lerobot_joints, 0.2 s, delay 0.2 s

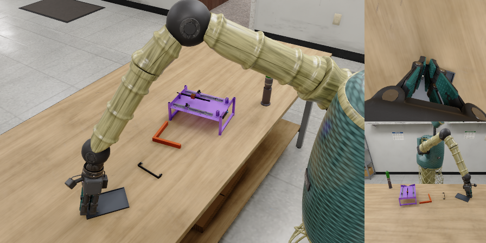R joints 121 -5 12 87 10 -19 -28, 866 -15 35, 23 22 -95, 48 -87 -9, 10. Torso joints 609. Base. Camera 414 646 946, 14 -78 -61, -99 -15 -3
{"j1.pos": 120.8, "j2.pos": -5.1, "j3.pos": 11.8, "j4.pos": 87.4, "j5.pos": 10.2, "j6.pos": -18.7, "j7.pos": -27.9, "grip.pos": 9, "t1.pos": 609.1, "forward.pos": 0.0, "left.pos": 0.0, "turn_left.pos": 0.0}

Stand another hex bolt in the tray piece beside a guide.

{"j1.pos": 120.1, "j2.pos": -5.1, "j3.pos": 11.7, "j4.pos": 87.1, "j5.pos": 10.1, "j6.pos": -18.3, "j7.pos": -28.0, "grip.pos": 9, "t1.pos": 609.1, "forward.pos": 0.0, "left.pos": 0.0, "turn_left.pos": 0.0}
